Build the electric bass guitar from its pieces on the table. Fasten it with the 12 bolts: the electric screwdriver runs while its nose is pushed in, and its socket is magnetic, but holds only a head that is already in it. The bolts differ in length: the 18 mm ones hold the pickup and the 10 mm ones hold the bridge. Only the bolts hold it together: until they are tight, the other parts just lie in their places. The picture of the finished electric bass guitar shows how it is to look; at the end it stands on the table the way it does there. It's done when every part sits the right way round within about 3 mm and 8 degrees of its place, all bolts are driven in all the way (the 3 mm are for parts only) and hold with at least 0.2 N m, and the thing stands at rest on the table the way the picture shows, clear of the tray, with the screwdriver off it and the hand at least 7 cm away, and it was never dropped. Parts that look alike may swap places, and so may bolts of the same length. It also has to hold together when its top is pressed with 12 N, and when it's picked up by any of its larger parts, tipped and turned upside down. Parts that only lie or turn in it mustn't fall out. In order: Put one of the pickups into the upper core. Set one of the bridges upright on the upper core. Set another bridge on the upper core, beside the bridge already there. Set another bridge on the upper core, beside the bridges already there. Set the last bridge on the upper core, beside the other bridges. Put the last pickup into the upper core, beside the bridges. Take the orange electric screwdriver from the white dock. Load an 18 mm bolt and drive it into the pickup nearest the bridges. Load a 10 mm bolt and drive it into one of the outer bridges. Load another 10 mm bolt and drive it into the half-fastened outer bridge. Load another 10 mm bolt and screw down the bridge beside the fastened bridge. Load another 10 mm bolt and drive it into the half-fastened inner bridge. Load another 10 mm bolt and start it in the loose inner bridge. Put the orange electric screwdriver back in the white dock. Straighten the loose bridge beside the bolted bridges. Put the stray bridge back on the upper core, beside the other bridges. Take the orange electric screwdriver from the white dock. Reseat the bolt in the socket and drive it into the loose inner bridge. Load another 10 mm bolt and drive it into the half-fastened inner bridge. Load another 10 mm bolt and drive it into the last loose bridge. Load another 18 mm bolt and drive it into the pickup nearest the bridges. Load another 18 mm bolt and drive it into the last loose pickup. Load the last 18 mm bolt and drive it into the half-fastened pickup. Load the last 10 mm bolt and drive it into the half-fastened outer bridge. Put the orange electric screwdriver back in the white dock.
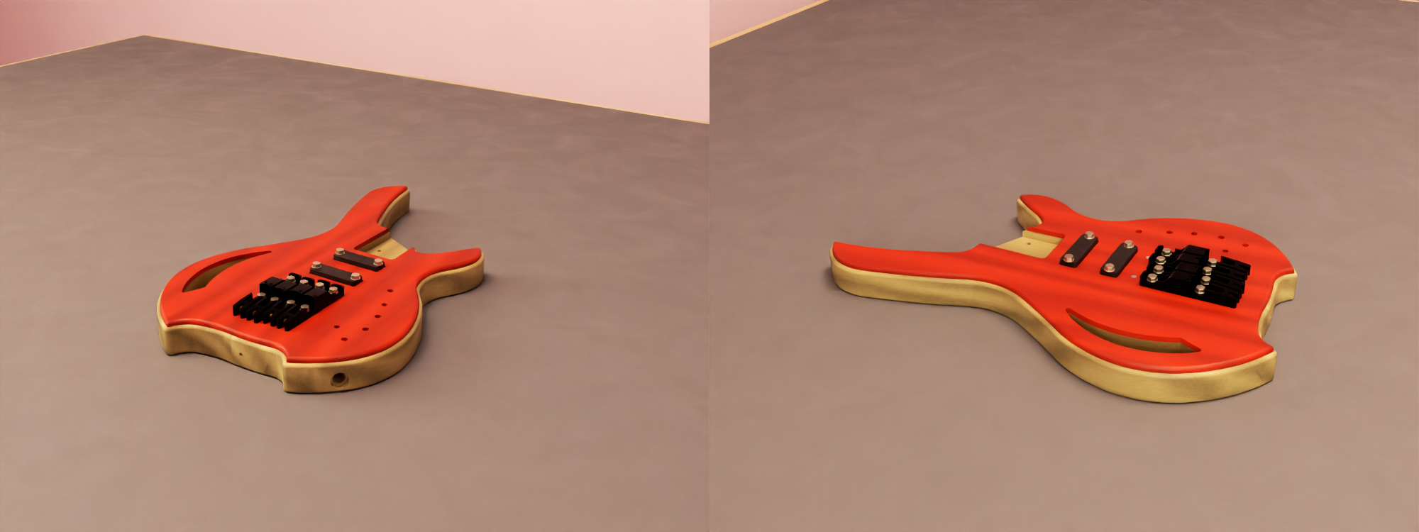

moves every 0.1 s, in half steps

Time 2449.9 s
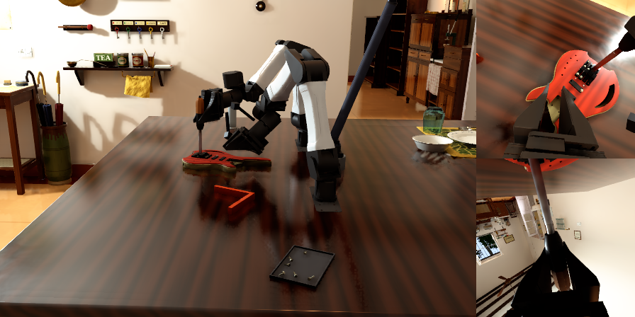C517 R466594653428513432569504428027 L492615637432571482477502597024

hold
hold
hold
hold
hold
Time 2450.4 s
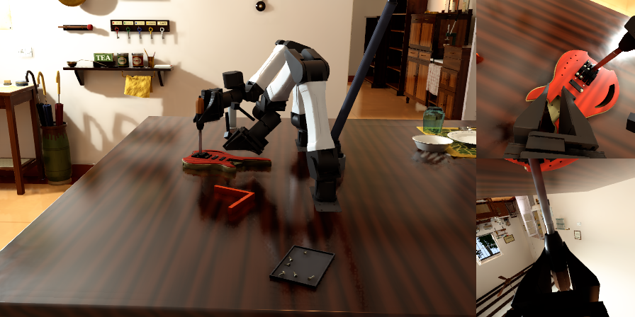C517 R466594653428513432569504428027 L492615637432571482477502597024

hold
hold
hold
hold
hold
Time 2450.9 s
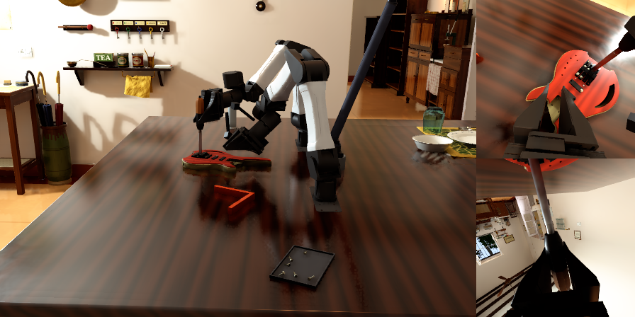C517 R466594653428513432569504428027 L492615637432571482477502597024

hold
hold
hold
hold
hold
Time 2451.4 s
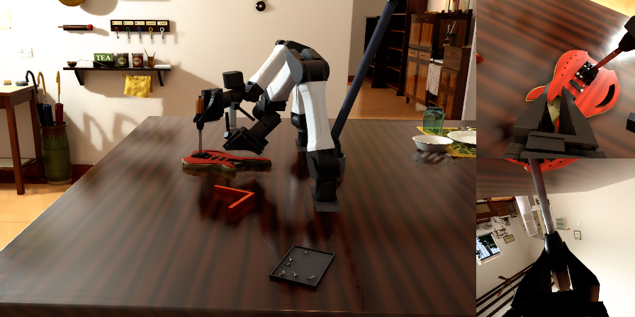C517 R466594653428513432569504428027 L492615637432571482477502597024

hold
hold
hold
hold
hold
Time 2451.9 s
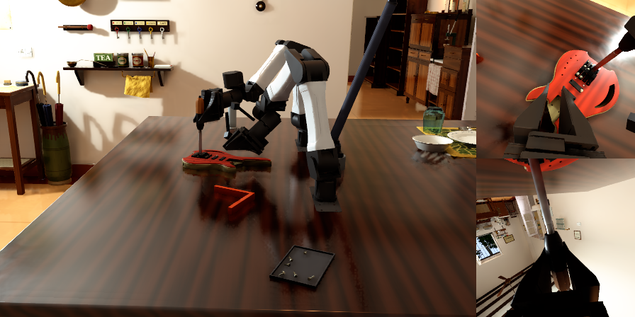C517 R466594653428513432569504428027 L492615637432571482477502597024

hold
hold
hold
hold
hold
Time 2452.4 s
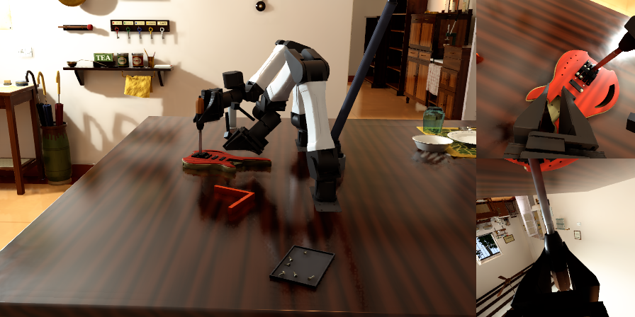C517 R466594653428513432569504428027 L492615637432571482477502597024

hold
hold
hold
hold
hold
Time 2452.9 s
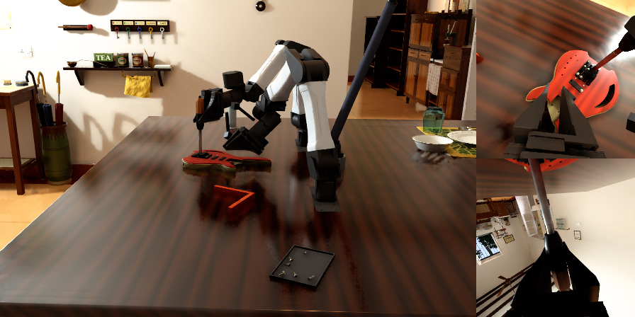C517 R466594653428513432569504428027 L492615637432571482477502597024

hold
hold
hold
hold
hold
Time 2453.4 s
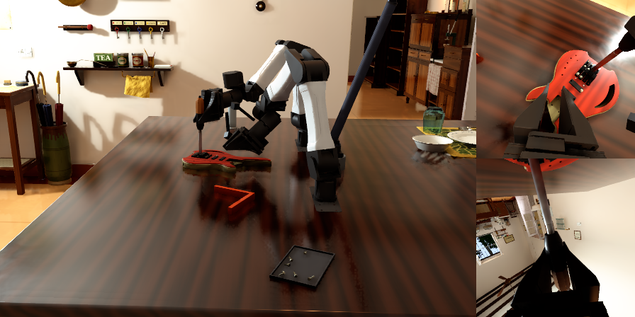C517 R466594653428513432569504428027 L492615637432571482477502597024

hold
hold
hold
hold
hold
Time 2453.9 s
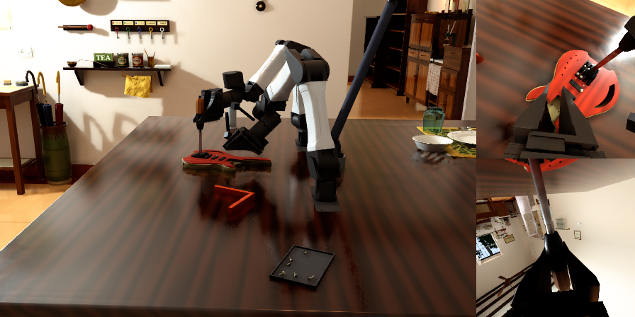C517 R466594653428513432569504428027 L492615637432571482477502597024

hold
hold
hold
hold
hold
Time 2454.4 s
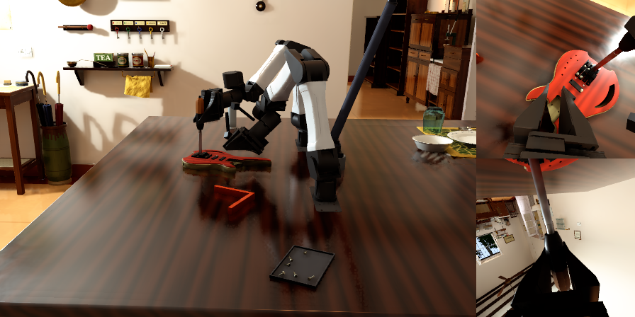C517 R466594653428513432569504428027 L492615637432571482477502597024

hold
hold
hold
hold
hold
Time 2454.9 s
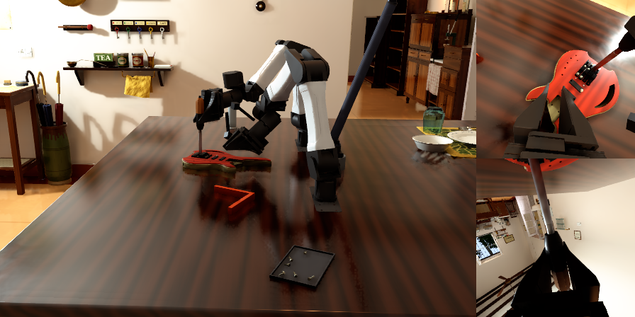C517 R466594653428513432569504428027 L492615637432571482477502597024

hold
hold
hold
hold
hold
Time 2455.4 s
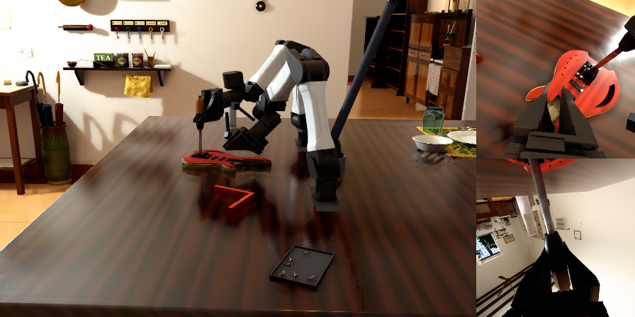C517 R466594653428513432569504428027 L492615637432571482477502597024

hold
hold
hold
hold
hold
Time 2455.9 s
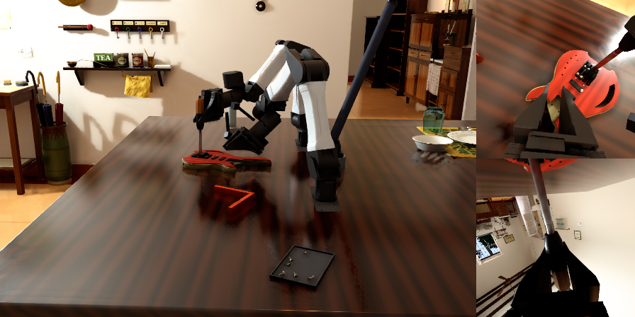C517 R466594653428513432569504428027 L492615637432571482477502597024

hold
hold
hold
hold
hold
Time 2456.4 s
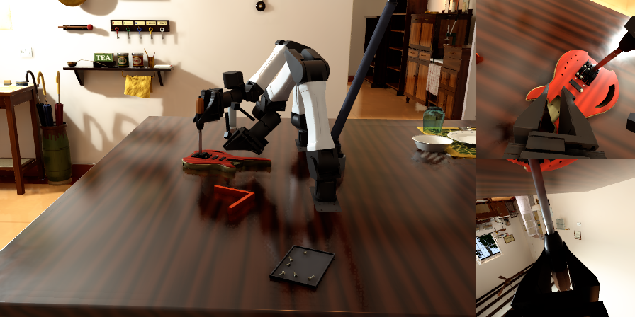C517 R466594653428513432569504428027 L492615637432571482477502597024

hold
hold
hold
hold
hold
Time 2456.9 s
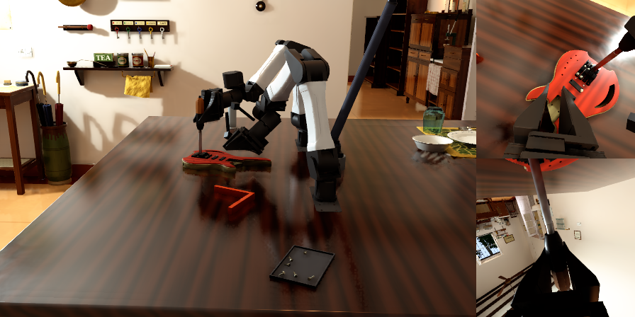C517 R466594653428513432569504428027 L492615637432571482477502597024

hold
hold
hold
hold
hold
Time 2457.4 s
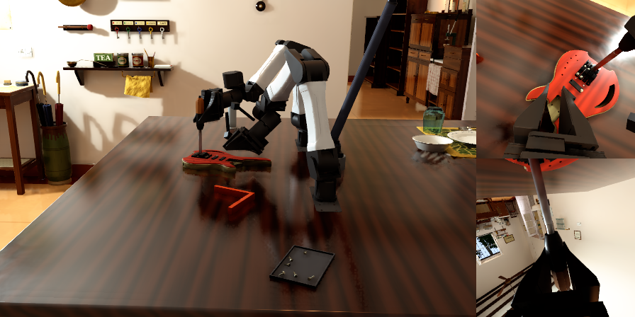C517 R466594653428513432569504428027 L492615637432571482477502597024

hold
hold
hold
hold
hold
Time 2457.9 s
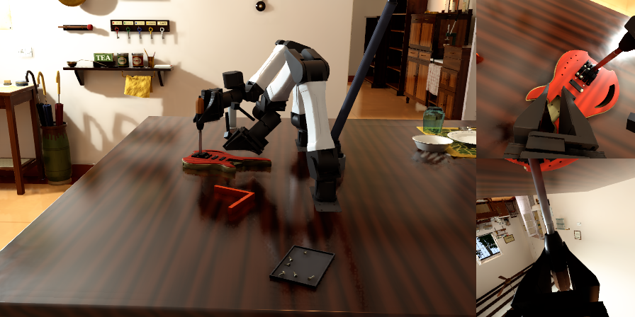C517 R466594653428513432569504428027 L492615637432571482477502597024

hold
hold
hold
hold
hold
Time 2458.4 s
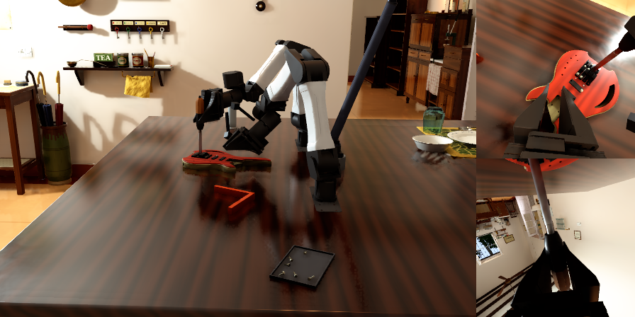C517 R466594653428513432569504428027 L492615637432571482477502597024

hold
hold
hold
hold
hold
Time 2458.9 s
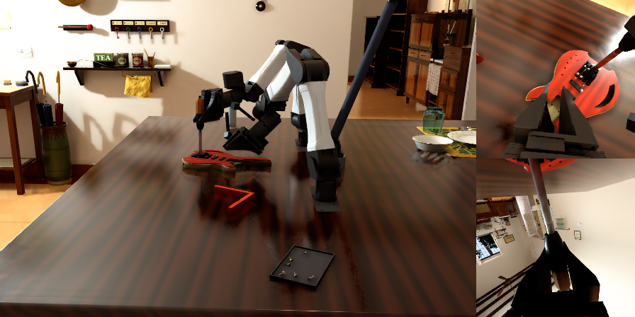C517 R466594653428513432569504428027 L492615637432571482477502597024

hold
hold
hold
hold
hold
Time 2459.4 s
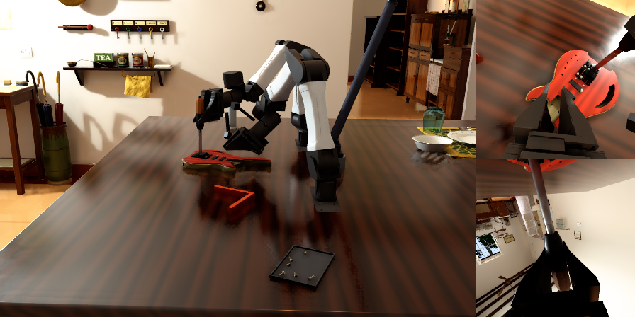C517 R466594653428513432569504428027 L492615637432571482477502597024

hold
hold
hold
hold
hold
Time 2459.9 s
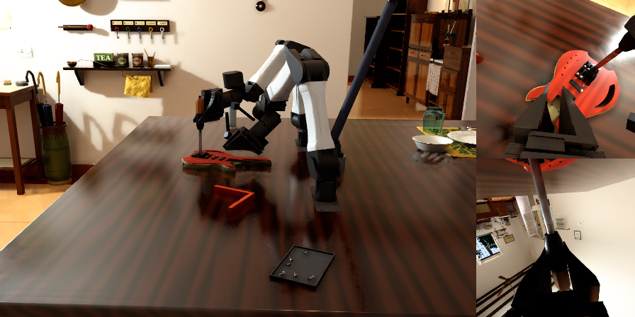C517 R466594653428513432569504428027 L492615637432571482477502597024

hold
hold
hold
hold
hold
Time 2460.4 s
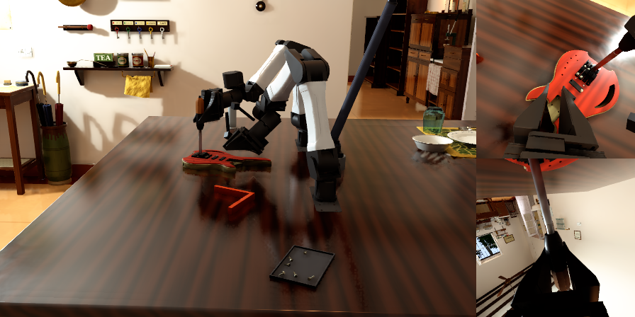C517 R466594653428513432569504428027 L492615637432571482477502597024

hold
hold
hold
hold
hold
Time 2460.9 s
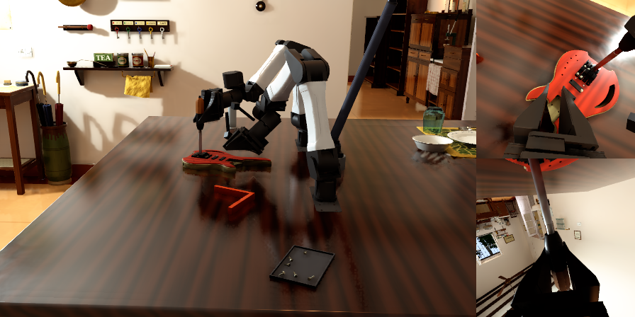C517 R466594653428513432569504428027 L492615637432571482477502597024

hold
hold
hold
hold
hold
